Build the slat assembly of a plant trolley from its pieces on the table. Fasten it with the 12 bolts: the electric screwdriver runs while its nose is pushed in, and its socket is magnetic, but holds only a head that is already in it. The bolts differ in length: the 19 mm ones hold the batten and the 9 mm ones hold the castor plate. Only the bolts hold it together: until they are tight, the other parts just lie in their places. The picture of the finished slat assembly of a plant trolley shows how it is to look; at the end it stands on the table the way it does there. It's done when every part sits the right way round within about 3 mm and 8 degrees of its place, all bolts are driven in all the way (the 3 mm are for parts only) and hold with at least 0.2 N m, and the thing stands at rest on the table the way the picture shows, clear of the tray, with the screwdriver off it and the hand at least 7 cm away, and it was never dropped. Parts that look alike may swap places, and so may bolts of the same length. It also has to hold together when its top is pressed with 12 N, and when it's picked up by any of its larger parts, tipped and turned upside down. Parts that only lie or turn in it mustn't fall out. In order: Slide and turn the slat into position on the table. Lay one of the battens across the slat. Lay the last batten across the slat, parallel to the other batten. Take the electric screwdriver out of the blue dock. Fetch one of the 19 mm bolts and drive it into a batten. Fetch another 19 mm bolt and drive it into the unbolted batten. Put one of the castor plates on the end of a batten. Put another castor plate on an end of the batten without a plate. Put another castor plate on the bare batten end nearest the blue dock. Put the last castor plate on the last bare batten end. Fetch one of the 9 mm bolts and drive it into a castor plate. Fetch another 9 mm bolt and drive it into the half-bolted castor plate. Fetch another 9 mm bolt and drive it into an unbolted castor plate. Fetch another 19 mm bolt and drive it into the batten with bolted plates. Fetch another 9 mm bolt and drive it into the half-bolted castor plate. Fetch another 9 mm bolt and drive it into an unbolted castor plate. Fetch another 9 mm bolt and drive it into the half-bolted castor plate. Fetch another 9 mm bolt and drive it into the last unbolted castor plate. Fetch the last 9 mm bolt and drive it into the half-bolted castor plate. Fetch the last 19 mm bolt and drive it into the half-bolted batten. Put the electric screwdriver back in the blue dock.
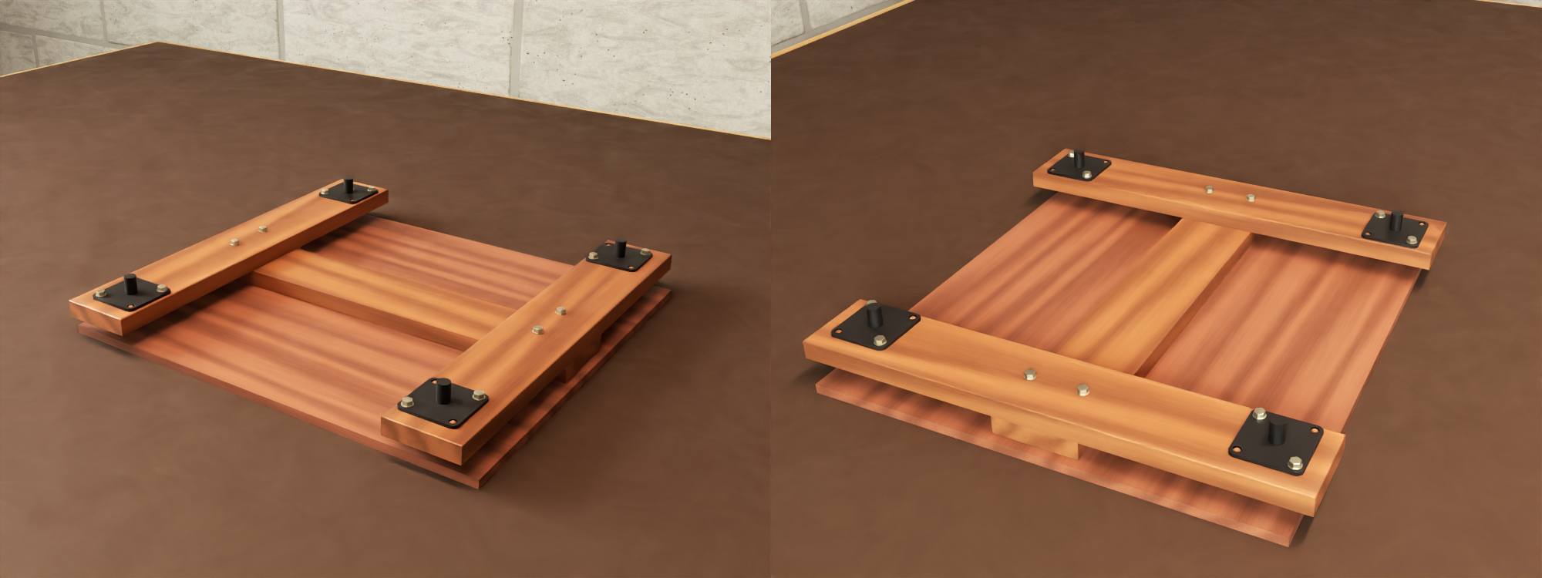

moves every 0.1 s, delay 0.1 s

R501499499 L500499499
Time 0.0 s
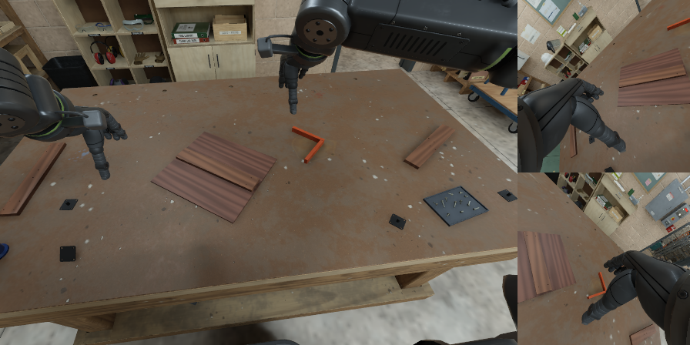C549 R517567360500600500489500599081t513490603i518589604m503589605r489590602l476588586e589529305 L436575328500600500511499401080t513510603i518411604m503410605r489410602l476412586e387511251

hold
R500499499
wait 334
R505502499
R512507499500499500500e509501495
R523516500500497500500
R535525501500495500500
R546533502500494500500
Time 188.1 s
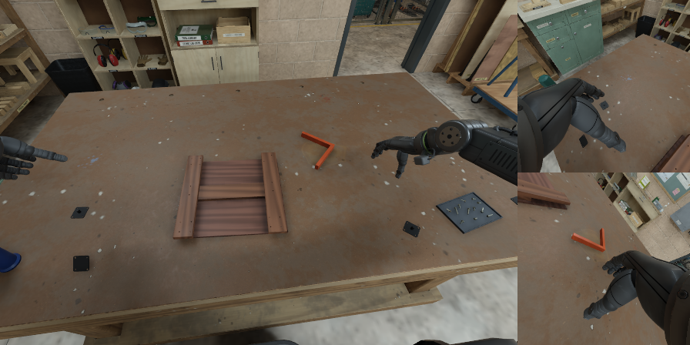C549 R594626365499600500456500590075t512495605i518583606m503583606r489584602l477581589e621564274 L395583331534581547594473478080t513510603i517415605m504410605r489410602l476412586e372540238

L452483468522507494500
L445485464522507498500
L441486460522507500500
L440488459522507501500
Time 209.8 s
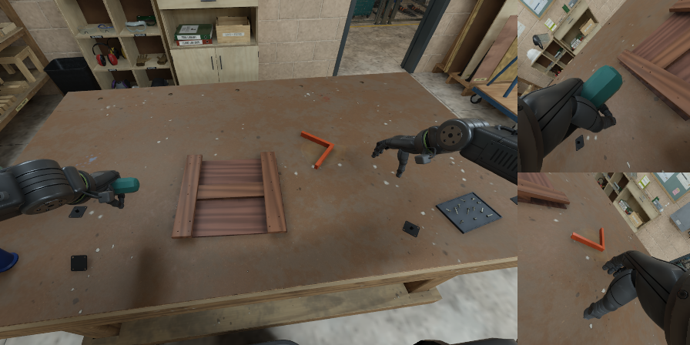C549 R594624365500600500456500590075t512495605i518583606m503583606r490584602l477581589e622564274 L418620333503600499504499400000t514475605i517469598m505464569r491468567l481469565e375550253

B500450500
B501444500
B501440501
B500439501
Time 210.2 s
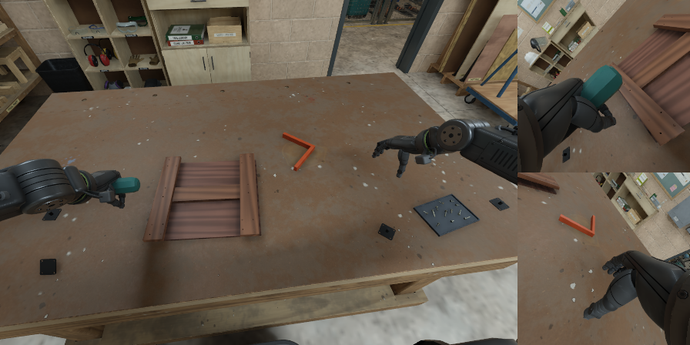C549 R594625365499600500456499590075t512495605i518583606m503583606r489584602l477581589e621564274 L418619333502600499504499400000t514475605i517469598m505464569r491468567l481469565e374550253

B500442500
B500448500
B501457500
B500469500
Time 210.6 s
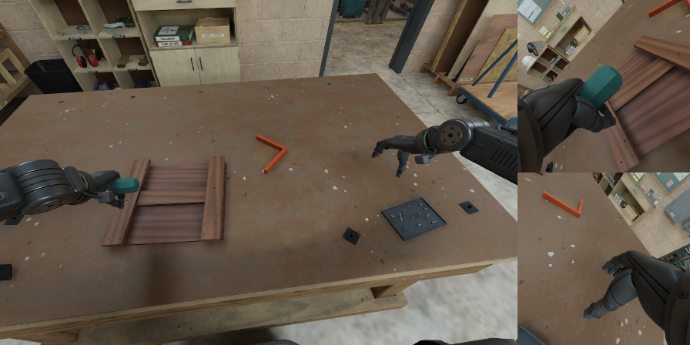C549 R593625365499600500456499590075t512495605i518583606m503583606r490584602l477581589e620564274 L417619333502600499504499400000t514475605i517469598m505464569r491468567l481469565e373550252

B500482500
hold
hold
hold
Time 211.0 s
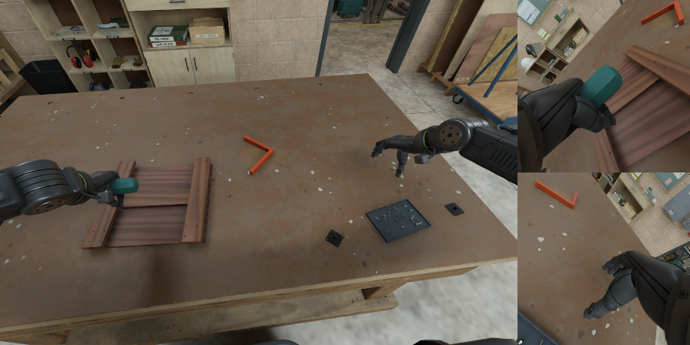C549 R593625365499600500456499590075t512495605i518583606m503583606r489584602l477581589e620564274 L417620333502600499504499400000t514475605i517469598m505464569r491468567l481469565e372550252

hold
hold
hold
hold
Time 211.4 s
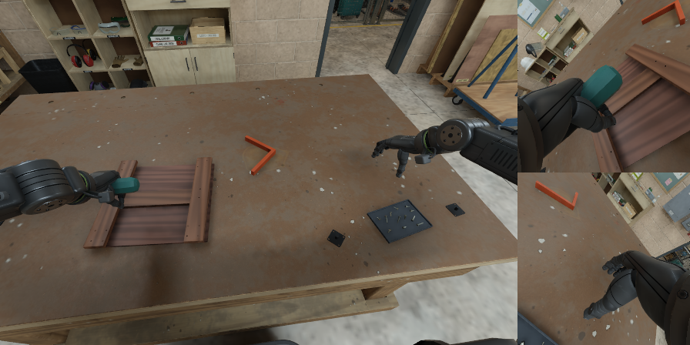C549 R594625365500600500456500590075t512495605i518583606m503583606r489584602l477581589e621564274 L418620333503600499504499400000t514475605i517469598m505464569r491468567l481469565e374550253

hold
hold
hold
hold
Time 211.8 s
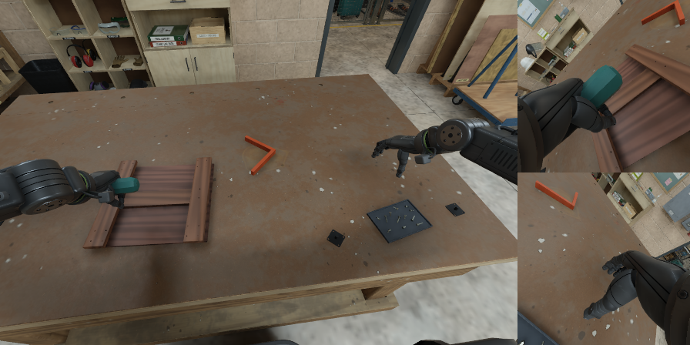C549 R594625365500600500456500590075t512495605i518583606m503583606r490584602l477581589e621564274 L418620333502600499504499400000t514475605i517469598m505464569r491468567l481469565e374550253

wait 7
Ri499501500m500495499r500498500
Rt500498499i498503499m500476493r500484499l500497501
Rt500496499i496505498m501459476r501459485l503472501
Rt500494499i496505498m502461462r502453464l505453484
Rr502467458l505458465
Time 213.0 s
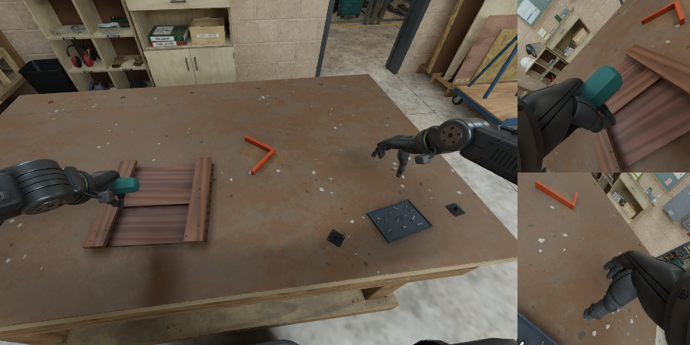C549 R594625365500600500456500590066t512494604i516585605m504560599r490566601l478574592e621564274 L418620333502600499504499400000t514475605i517469598m505464569r491468567l481469565e374550253

Rl502478462
Rm501498492l501496476
Rm500499495l500501490
Rr500500498l500501496
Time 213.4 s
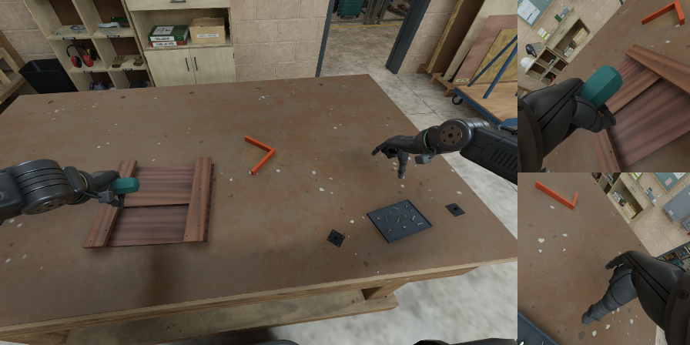C549 R594625365500600500456500590061t512489603i513589604m505537566r492534559l482532555e621564274 L418620333502600499504499400000t514475605i517469598m505464569r491468567l481469565e374550253

Rr500500498l500501497
R503501495500498500500t500509501i499490499r500500497
R509503489500495500500t501512497i500483491
R519508480500490500500t500515491i500483488
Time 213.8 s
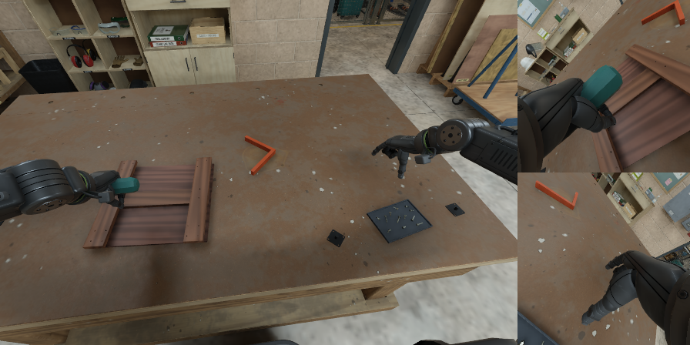C549 R594625365500600500455500589058t512491604i513587604m505537563r492533557l482533550e621564274 L418620333502600499504499400000t514475605i517469598m505464569r491468567l481469565e374550253

R529513470500485500500t500512487i501489488
R537517462500481500500t500510489i501490494
R540517459500479500500t501511494i501490499
R536515463500480500500t501511497i501488500
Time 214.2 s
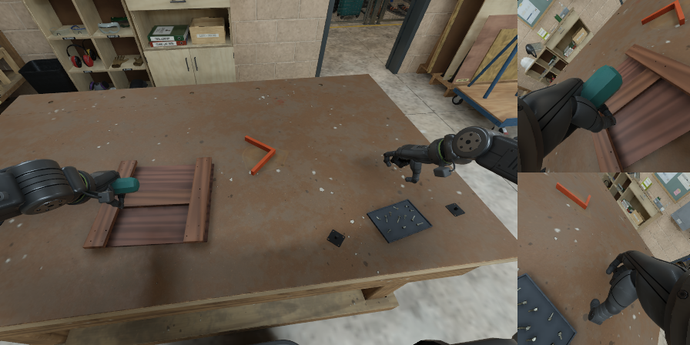C549 R601629357500600500444500583031t513508593i513567591m505536563r492533556l482533550e623563268 L418620333503600499504499400000t514475605i517469598m505464569r491468567l481469565e374550252

R529511471500484500500t501511499i501488500
R519507480500489500500t501509500i501495500
R511503489t501506500i501495500
Rt500505500
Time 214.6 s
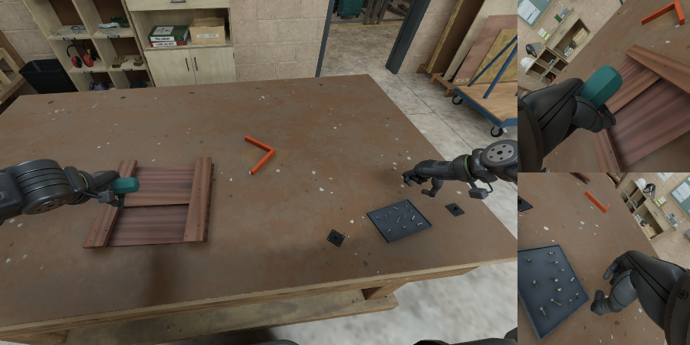C549 R611633347500600500429500571012t514521590i515554592m505536562r492533556l482533550e625562264 L418620333502600499504499400000t514475605i517469598m505464569r491468567l481469565e373550253

R502500497500499500500t500501500
Rt500502498i501492497m500500498r500501498l500500499
Rt501509495i502487493m500500497r500500497l500500498
Rt502515492i503484490l501500498
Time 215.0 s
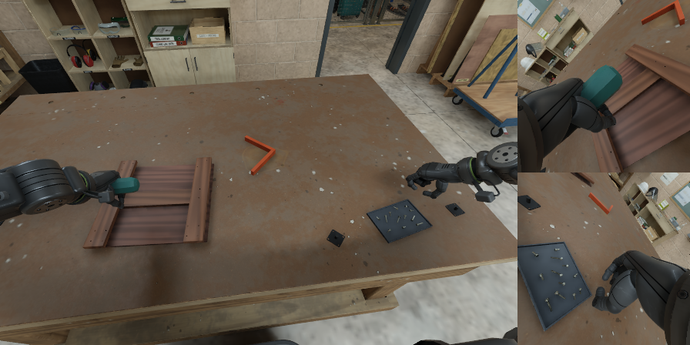C549 R612633346500600500428500569007t514525590i515551591m505536562r492534555l482533550e625562263 L418620333502600499504499400000t514475605i517469598m505464569r491468567l481469565e374550253

Rt500497502i499505503m501500500r500500499l501500500
Rt499496503m500500502r500500502l500500502
Rt499496503r500500502l500500502
Rt499499501i499504501m500500502
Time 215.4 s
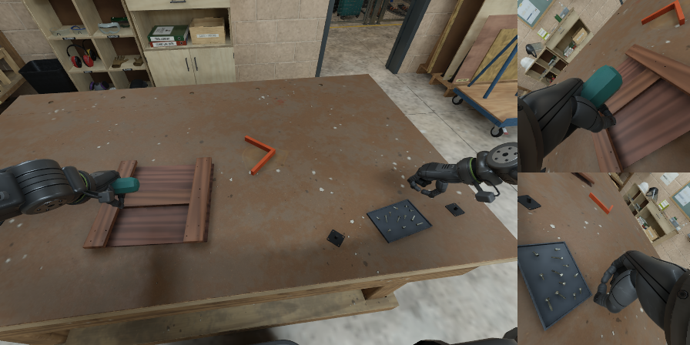C549 R612633346500600500427500569001t515528589i516547590m505536560r492534554l482533549e625562263 L418620333502600499504499400000t514475605i517469598m505464569r491468567l481469565e374550253

Rt500500501
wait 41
R499499499
R493500497500497500500
R486501494500493500500
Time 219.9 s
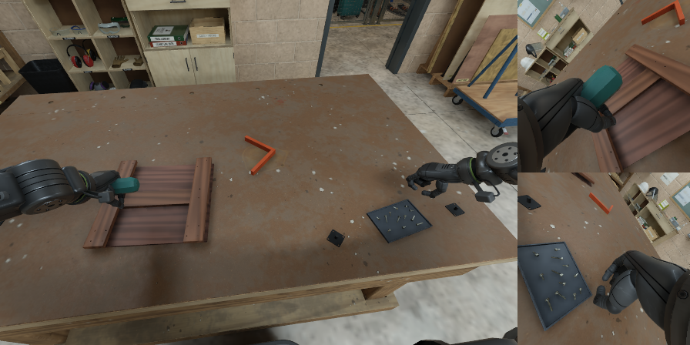C549 R612633346500600500427500569004t514527591i515551591m506536562r492534555l482533550e625562263 L418620333502600499504499400000t514475605i517469598m505464569r491468567l481469565e374550253

R475505489500487500500
R466509485500482500500
R461517483500480500500
R461522483500480500500
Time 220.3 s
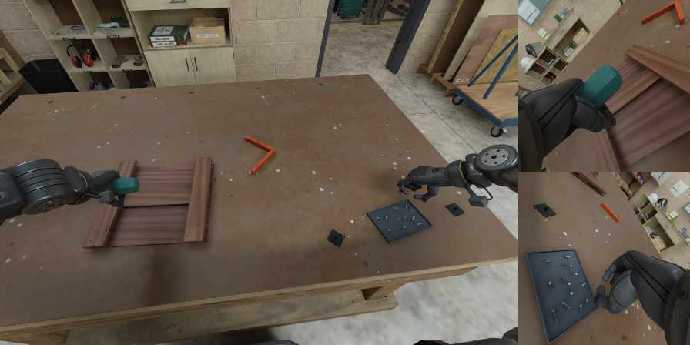C549 R604635343500600500419500558004t514527591i515551591m506536562r492534555l482533550e625562263 L418620333502600499504499400000t514475605i517469598m505464569r491468567l481469565e374550253

R469525487500485500500
R480522492
R490515496500496501500
R496508497500498501500
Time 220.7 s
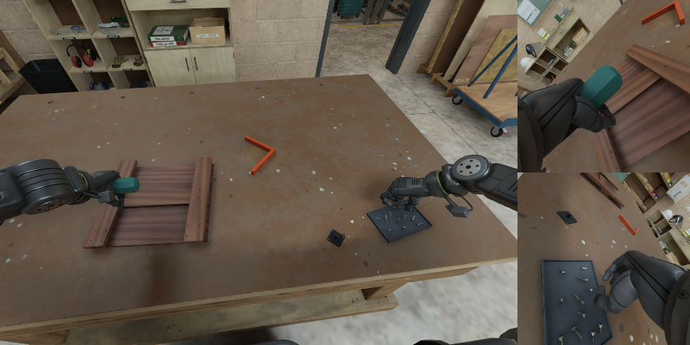C549 R595643340500600500411500545004t514527591i515551591m506536562r492534555l482533550e624565265 L418620333502600499504499400000t514475605i517469598m505464569r491468567l481469565e374550253

R499503498
hold
hold
hold
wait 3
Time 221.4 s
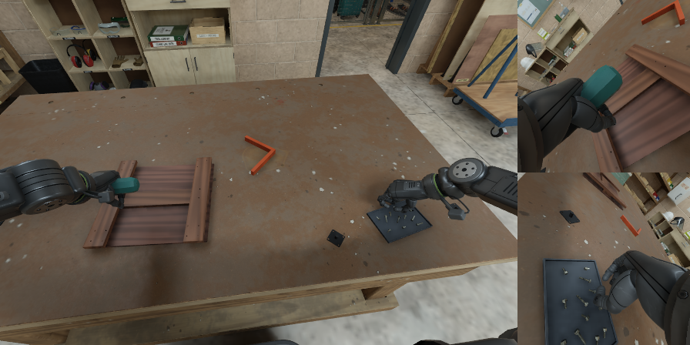C549 R594644339499600500410499544004t514527591i515551591m506536562r492534555l482533550e624566266 L418620333502600499504499400000t514475605i517469598m505464569r491468567l481469565e374550253

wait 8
R499500498500499500500
R498501496500497500500
R496504493500494500500
R495506490500491500500
R494508489500490500500
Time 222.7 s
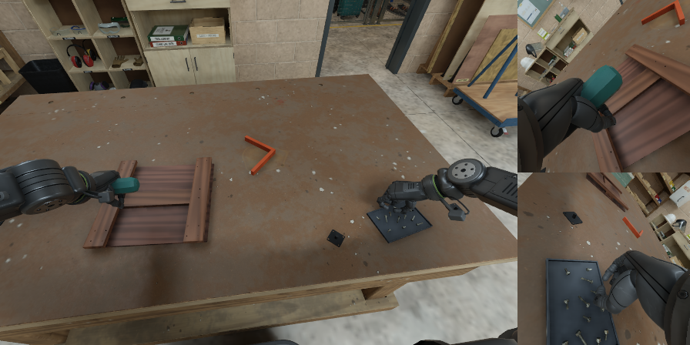C549 R594645338499600500409500540004t514527591i515551591m506536562r492534555l482533550e624567266 L418620333502600499504499400000t514475605i517469598m505464569r491468567l481469565e374550253

R494510490500491500500
R495510492500493500500
R497510495
R499509497
